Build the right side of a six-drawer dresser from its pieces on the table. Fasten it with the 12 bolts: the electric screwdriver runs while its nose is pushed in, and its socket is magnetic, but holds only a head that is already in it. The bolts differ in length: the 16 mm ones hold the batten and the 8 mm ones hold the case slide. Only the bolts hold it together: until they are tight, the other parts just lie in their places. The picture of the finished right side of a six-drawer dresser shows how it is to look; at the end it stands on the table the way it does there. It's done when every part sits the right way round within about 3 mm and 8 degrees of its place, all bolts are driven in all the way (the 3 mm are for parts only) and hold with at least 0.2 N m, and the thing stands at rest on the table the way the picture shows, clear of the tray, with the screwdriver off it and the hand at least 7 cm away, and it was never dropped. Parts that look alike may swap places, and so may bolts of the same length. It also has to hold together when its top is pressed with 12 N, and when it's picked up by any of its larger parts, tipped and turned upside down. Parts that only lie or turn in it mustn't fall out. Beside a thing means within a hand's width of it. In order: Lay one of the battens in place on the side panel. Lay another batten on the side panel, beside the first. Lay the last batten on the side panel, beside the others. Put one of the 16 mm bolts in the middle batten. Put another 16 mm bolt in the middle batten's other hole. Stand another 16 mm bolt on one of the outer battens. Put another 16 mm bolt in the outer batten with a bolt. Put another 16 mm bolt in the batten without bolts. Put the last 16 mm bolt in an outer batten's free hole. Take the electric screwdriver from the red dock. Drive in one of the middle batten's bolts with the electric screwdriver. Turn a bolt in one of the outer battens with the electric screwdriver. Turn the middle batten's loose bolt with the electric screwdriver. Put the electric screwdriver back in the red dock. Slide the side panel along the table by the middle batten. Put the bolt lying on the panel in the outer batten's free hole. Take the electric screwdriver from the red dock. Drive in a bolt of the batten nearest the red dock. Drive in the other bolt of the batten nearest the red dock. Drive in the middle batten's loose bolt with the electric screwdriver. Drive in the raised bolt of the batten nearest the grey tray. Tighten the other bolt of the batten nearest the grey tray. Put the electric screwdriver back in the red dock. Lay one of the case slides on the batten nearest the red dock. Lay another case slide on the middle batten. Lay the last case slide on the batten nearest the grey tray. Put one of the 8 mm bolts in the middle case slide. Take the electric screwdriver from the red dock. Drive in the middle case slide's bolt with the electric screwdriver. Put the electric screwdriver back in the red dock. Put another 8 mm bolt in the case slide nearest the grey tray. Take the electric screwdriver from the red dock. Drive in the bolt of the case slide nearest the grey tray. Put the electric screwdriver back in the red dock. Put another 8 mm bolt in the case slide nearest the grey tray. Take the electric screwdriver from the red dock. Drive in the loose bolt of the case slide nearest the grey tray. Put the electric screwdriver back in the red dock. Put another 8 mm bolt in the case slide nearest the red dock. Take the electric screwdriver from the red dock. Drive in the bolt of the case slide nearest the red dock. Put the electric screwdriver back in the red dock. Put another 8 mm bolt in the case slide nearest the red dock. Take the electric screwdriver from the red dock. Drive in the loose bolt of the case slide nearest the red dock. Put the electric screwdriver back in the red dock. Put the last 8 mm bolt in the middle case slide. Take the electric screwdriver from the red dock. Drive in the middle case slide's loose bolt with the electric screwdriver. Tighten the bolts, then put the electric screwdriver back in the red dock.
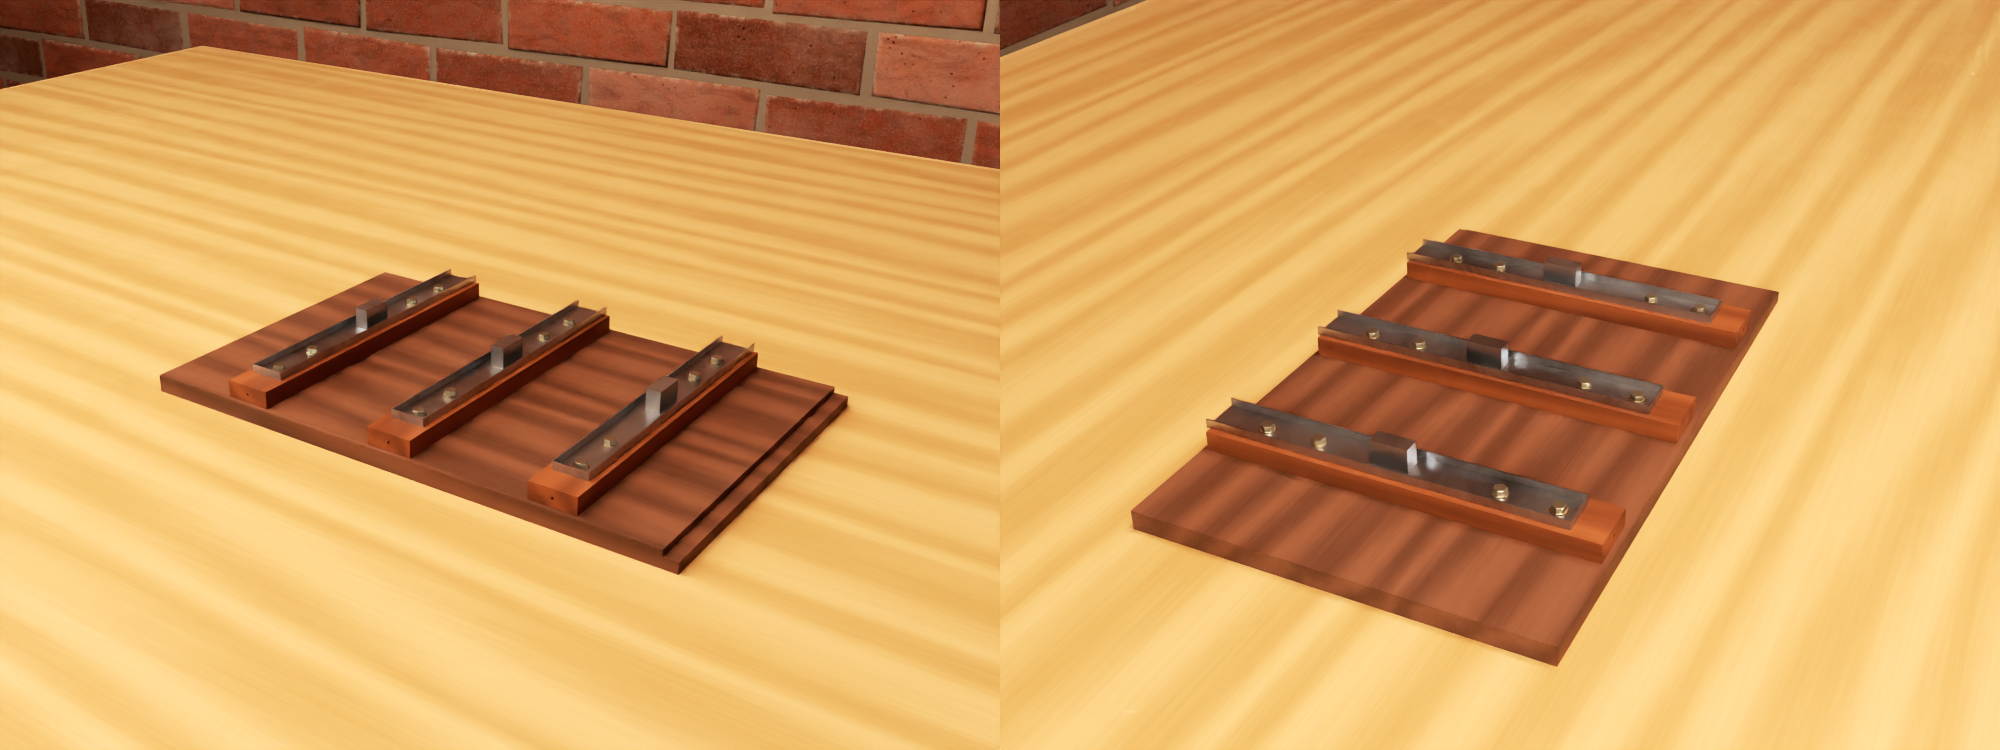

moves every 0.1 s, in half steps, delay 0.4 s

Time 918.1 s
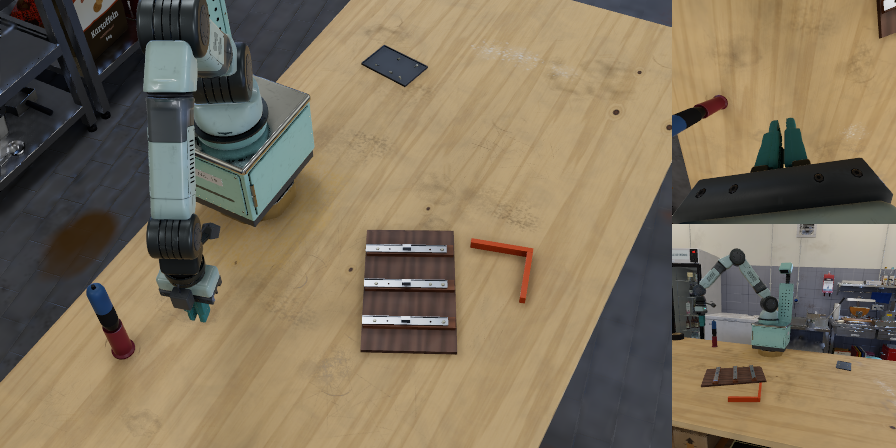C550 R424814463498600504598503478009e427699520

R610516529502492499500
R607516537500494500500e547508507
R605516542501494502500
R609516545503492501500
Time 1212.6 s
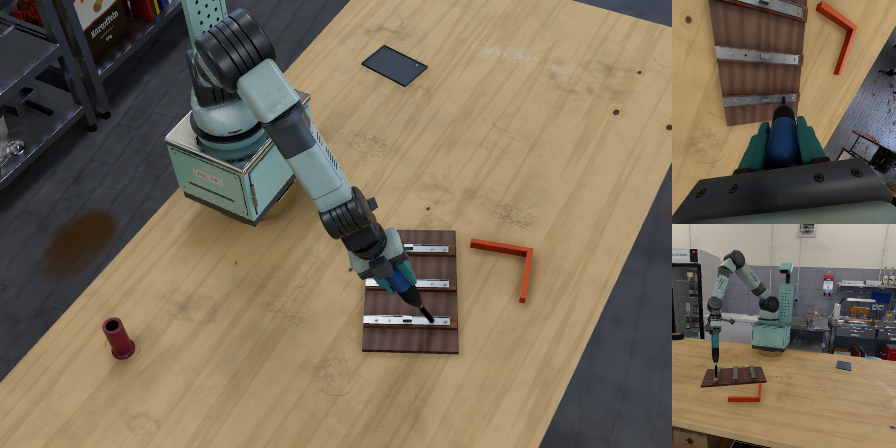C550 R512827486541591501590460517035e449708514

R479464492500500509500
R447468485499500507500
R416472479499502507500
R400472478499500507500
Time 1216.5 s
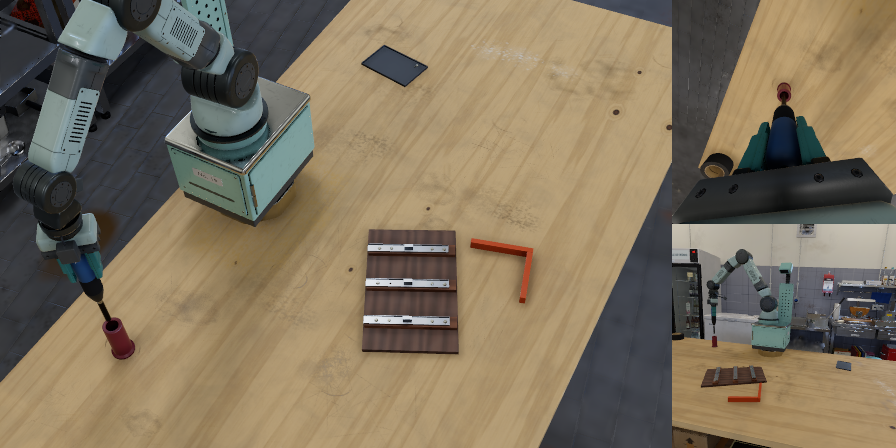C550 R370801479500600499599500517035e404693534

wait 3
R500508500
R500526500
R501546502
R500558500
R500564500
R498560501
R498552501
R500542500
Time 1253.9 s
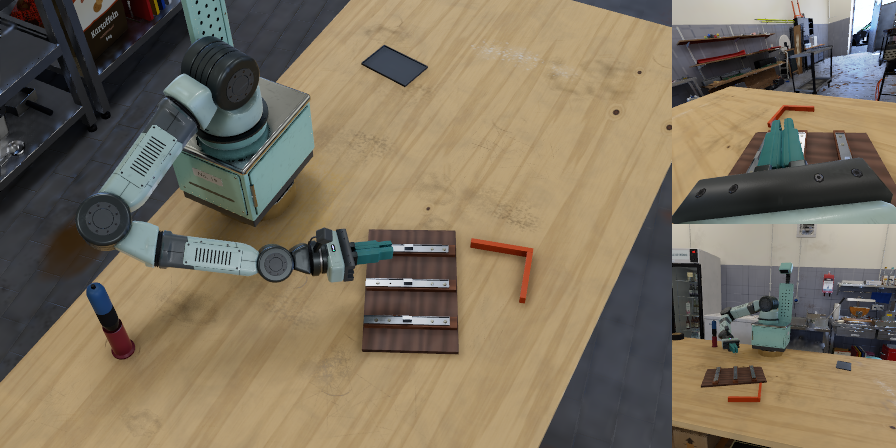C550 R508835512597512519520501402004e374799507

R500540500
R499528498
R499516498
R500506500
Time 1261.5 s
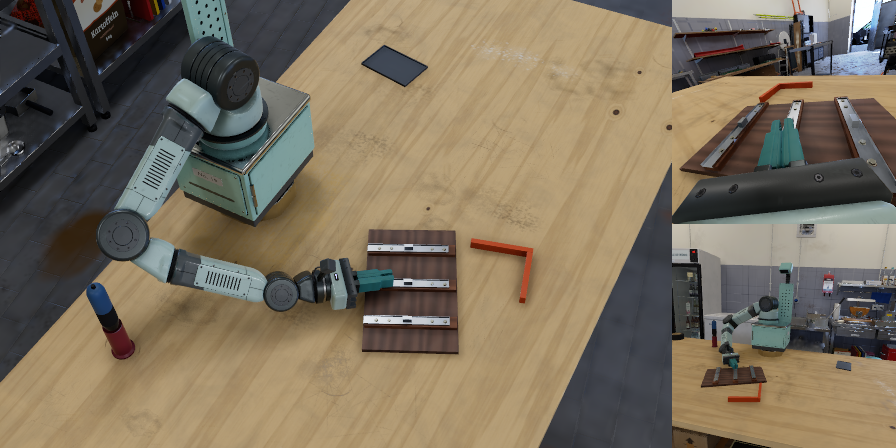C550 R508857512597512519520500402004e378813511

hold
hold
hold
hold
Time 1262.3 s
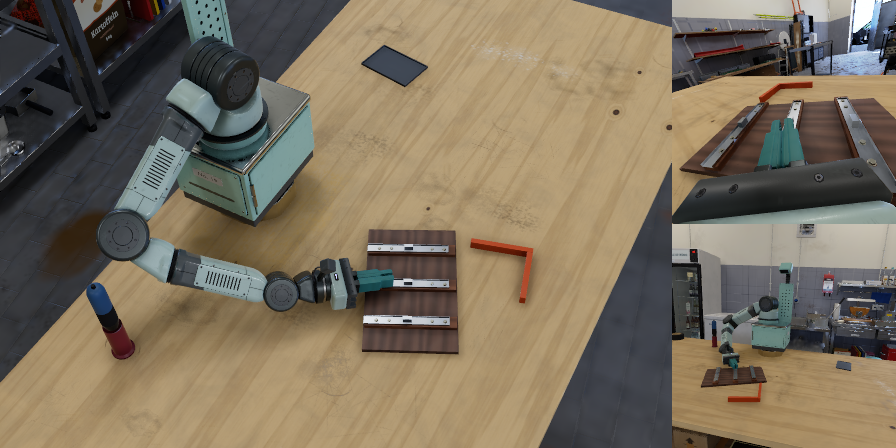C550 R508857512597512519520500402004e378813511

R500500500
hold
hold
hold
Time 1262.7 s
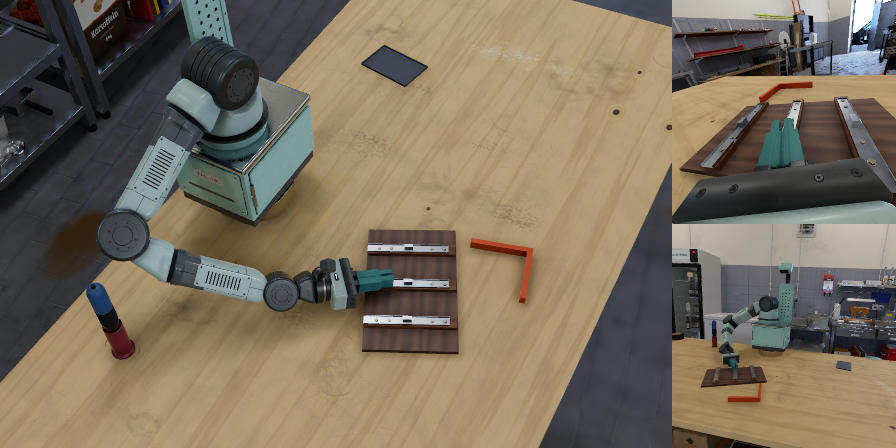C550 R508857512597512519520500402004e378813511

hold
hold
hold
hold
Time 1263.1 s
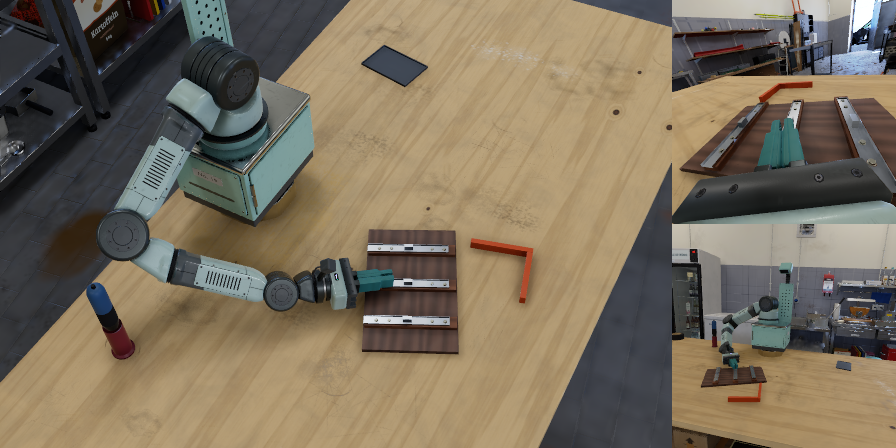C550 R508857512597513519520500402004e378813511

hold
hold
hold
hold
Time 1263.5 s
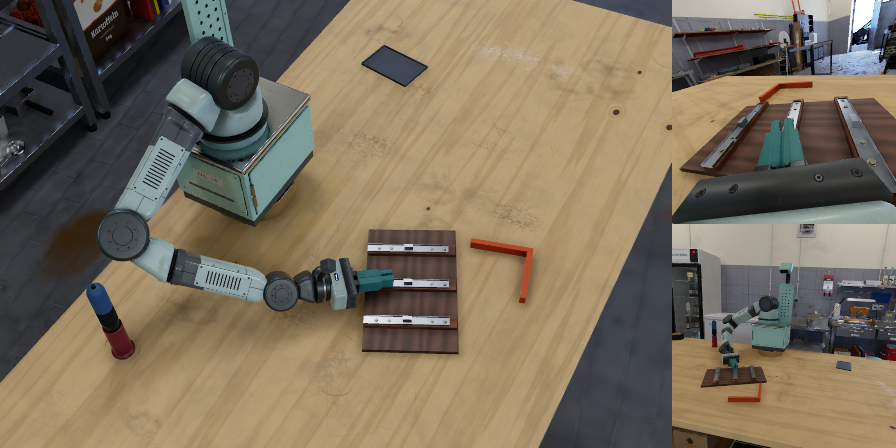C550 R508857512597513519520500402004e378813511

hold
hold
hold
hold
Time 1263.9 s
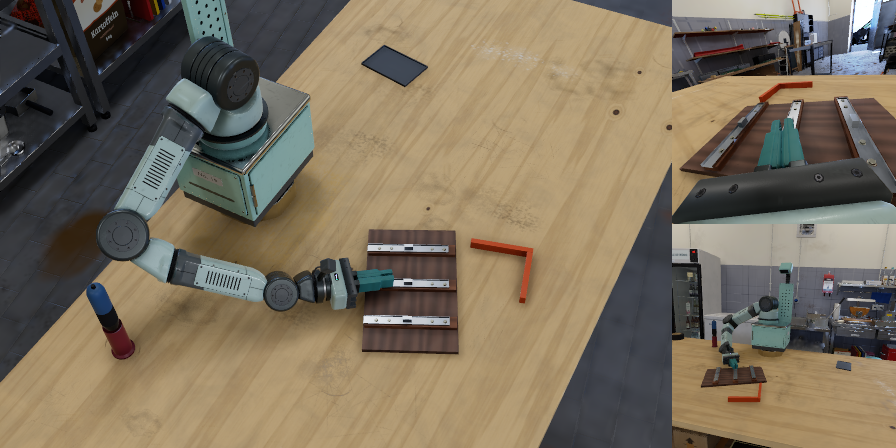C550 R508857512597513519520500402004e378813511

hold
hold
hold
hold
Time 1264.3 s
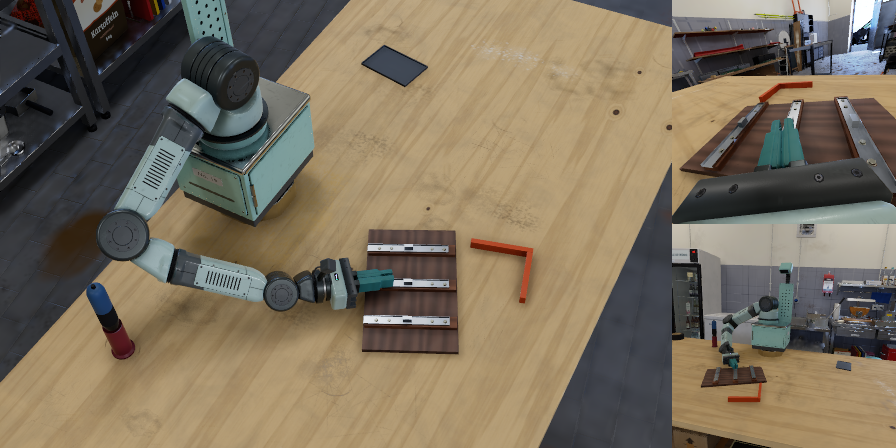C550 R508857512597513519520500402004e378813511

hold
hold
hold
hold
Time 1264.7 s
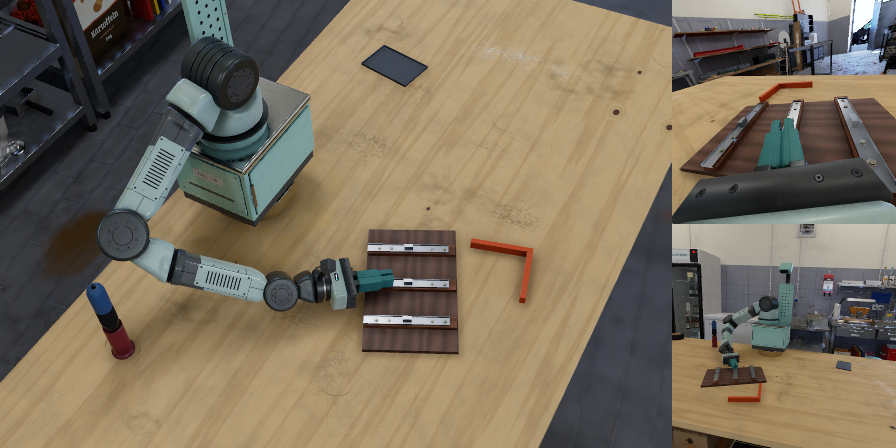C550 R508857512597513519520500402004e378813511

hold
hold
hold
hold
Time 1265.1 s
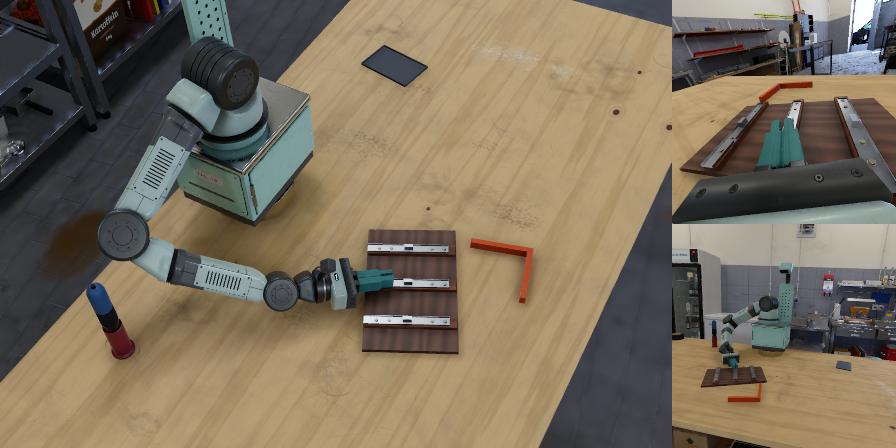C550 R508857512597513519520500402004e378813511

hold
hold
hold
hold
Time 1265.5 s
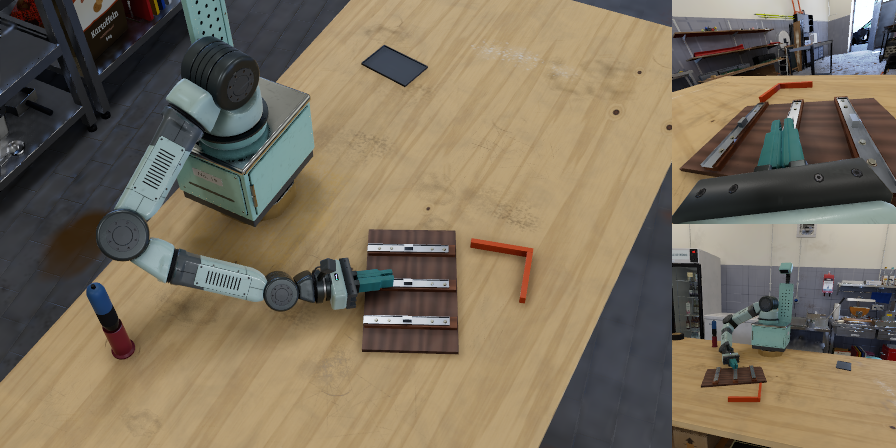C550 R508857512597513519520500402004e378813511

hold
hold
hold
hold
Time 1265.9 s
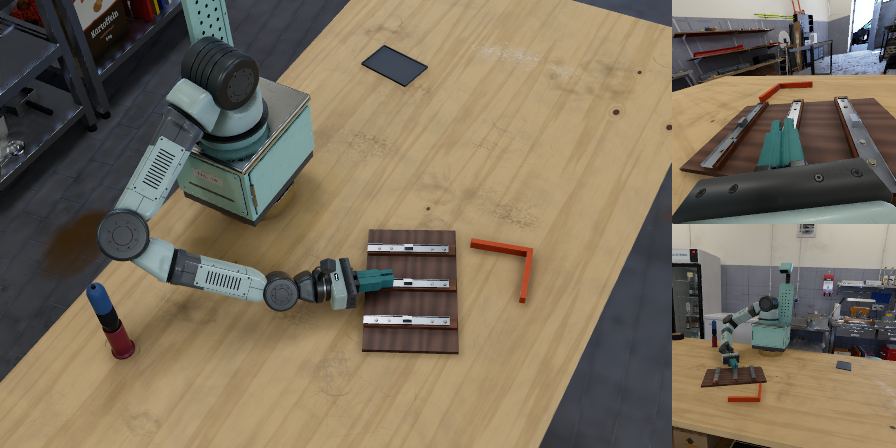C550 R508857512597513519520500402004e378813511

hold
hold
hold
hold
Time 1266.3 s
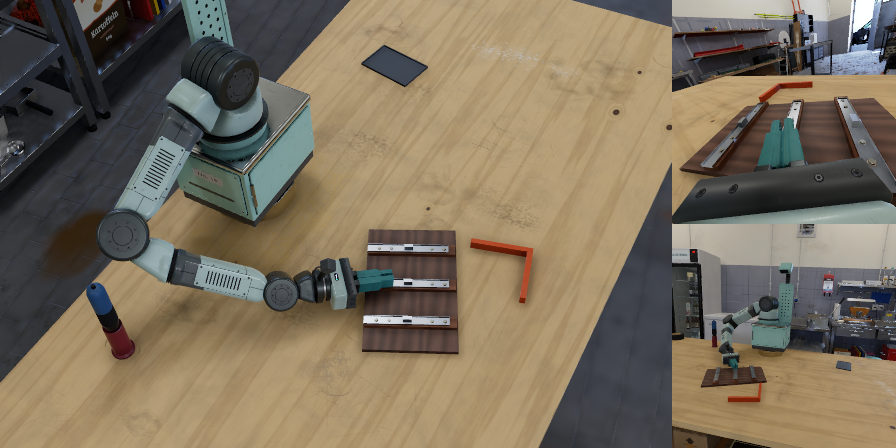C550 R508857512597513519520500402004e378813511

hold
hold
hold
hold
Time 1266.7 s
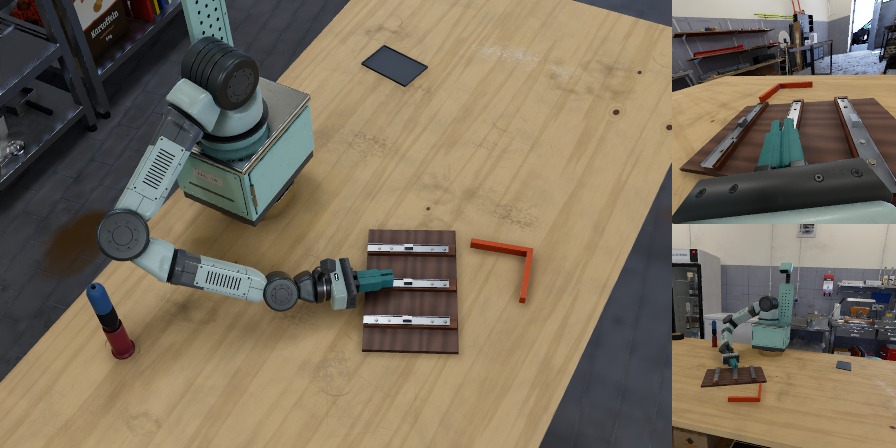C550 R508857512597513519520500402004e378813511

hold
hold
hold
hold
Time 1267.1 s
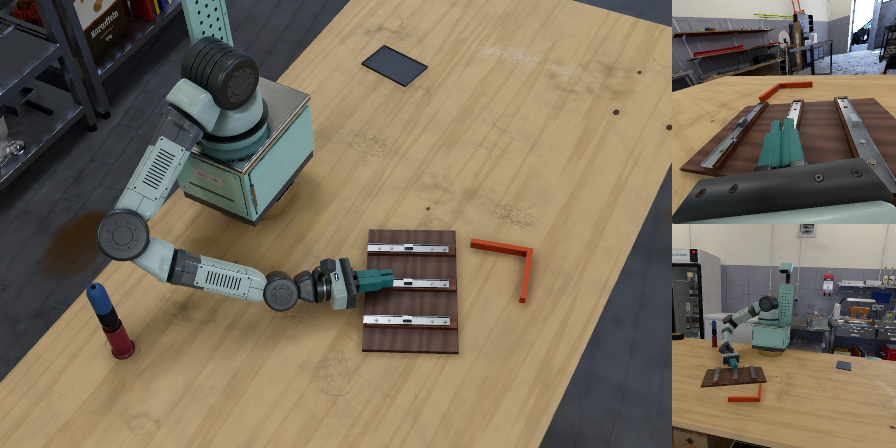C550 R508857512597513519520500402004e378813511

hold
hold
hold
hold
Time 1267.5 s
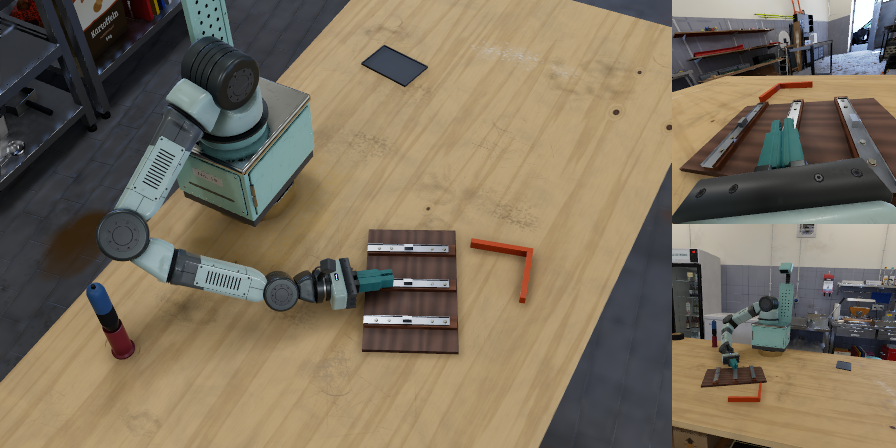C550 R508857512597513519520500402004e378813511

hold
hold
hold
hold
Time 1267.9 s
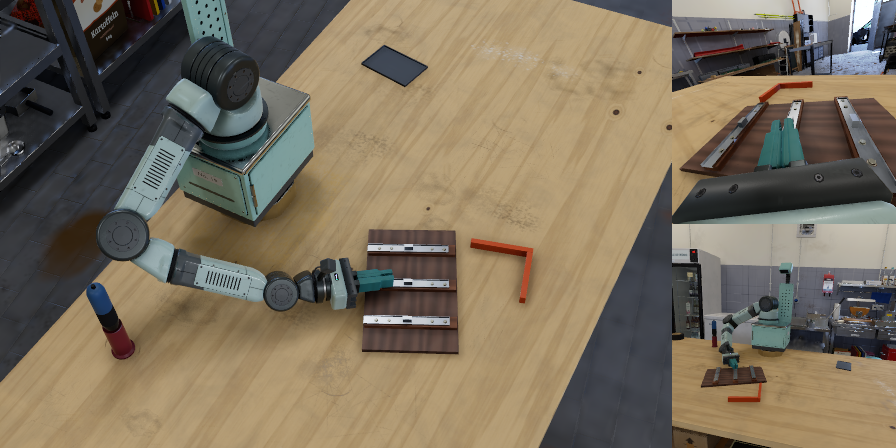C550 R508857512597513519520500402004e378813511

hold
hold
hold
hold
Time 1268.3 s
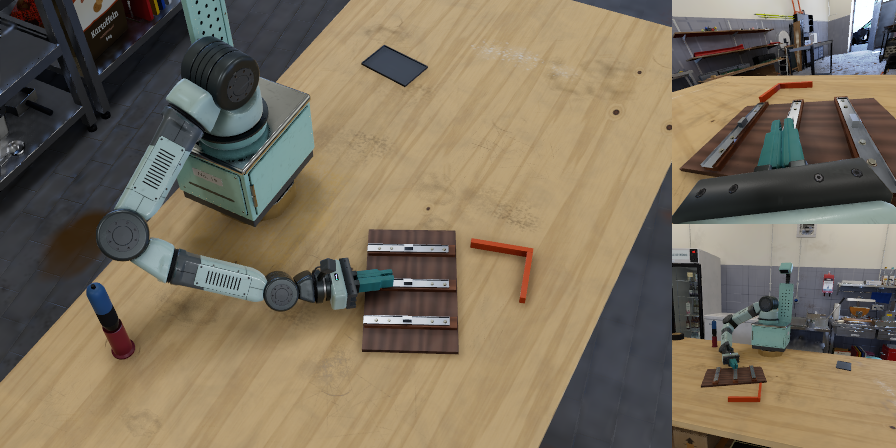C550 R508857512597513519520500402004e378813511

hold
hold
hold
hold
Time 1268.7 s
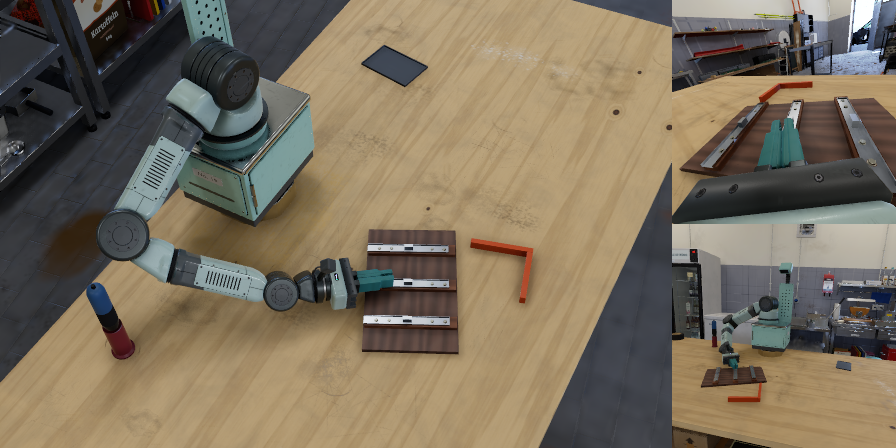C550 R508857512597513519520500402004e378813511

hold
hold
hold
hold
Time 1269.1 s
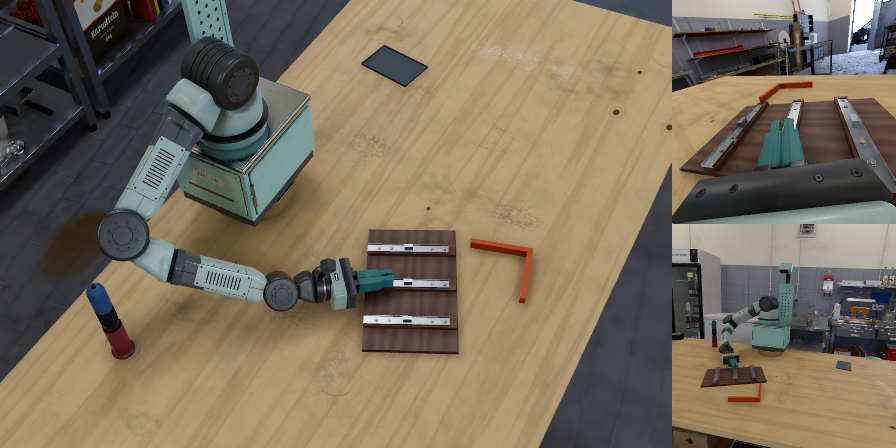C550 R508857512597513519520500402004e378813511

hold
hold
hold
hold
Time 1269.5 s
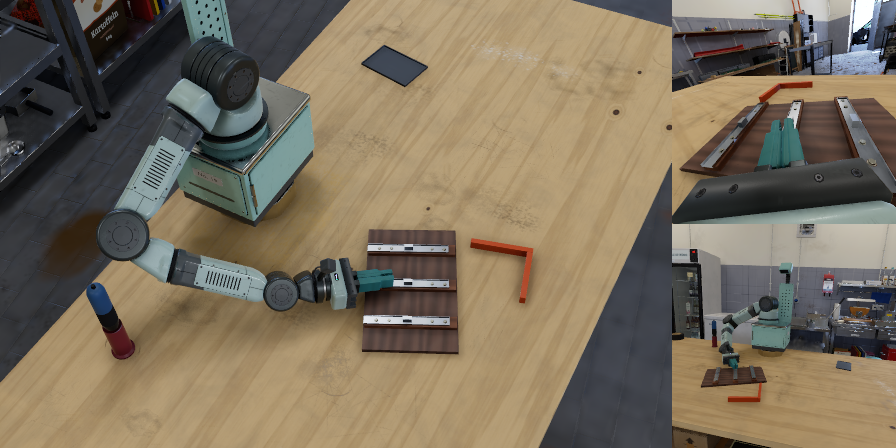C550 R508857512597513519520500402004e378813511

hold
hold
hold
hold
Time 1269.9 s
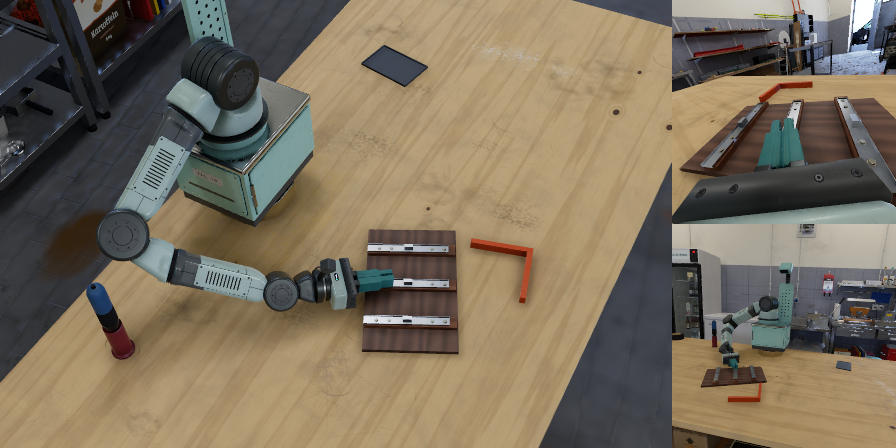C550 R508857512597513519520500402004e378813511

hold
hold
hold
hold
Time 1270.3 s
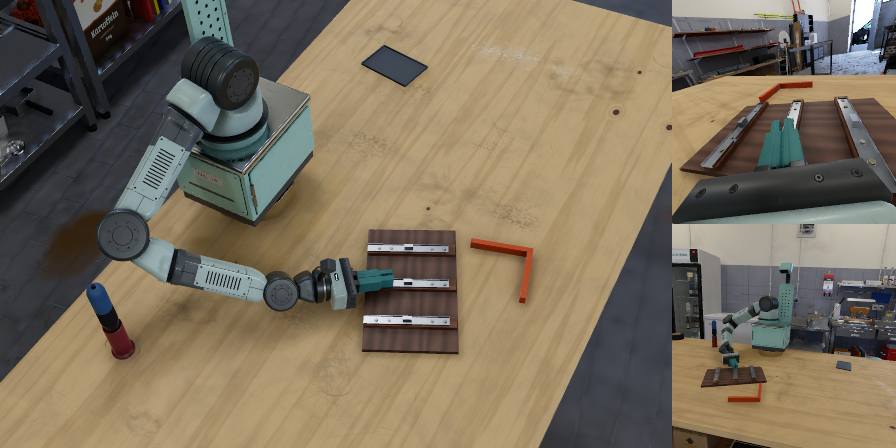C550 R508857512597513519520500402004e378813511

hold
hold
hold
hold
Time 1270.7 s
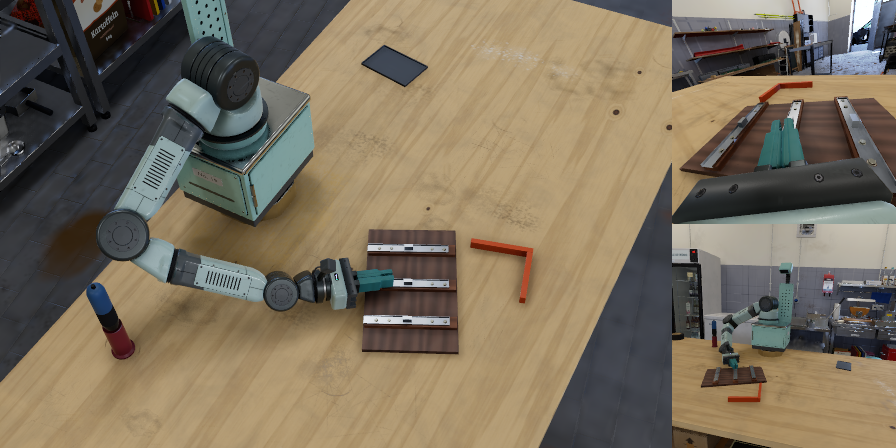C550 R508857512597513519520500402004e378813511

hold
hold
hold
hold
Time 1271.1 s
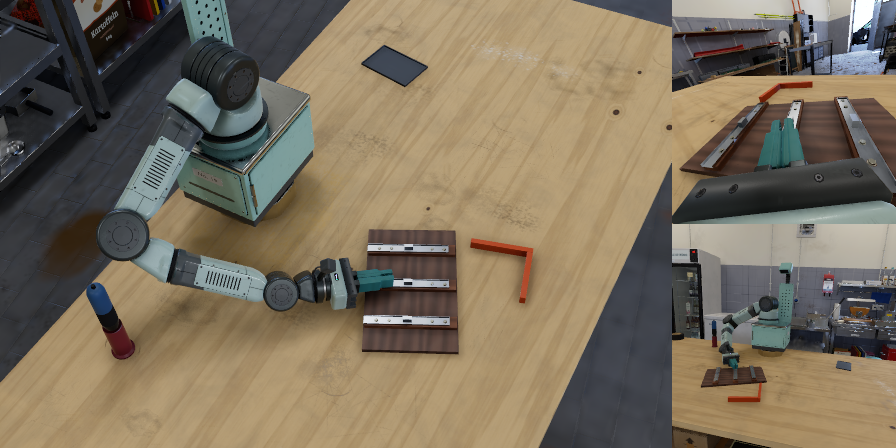C550 R508857512597513519520500402004e378813511

hold
hold
hold
hold
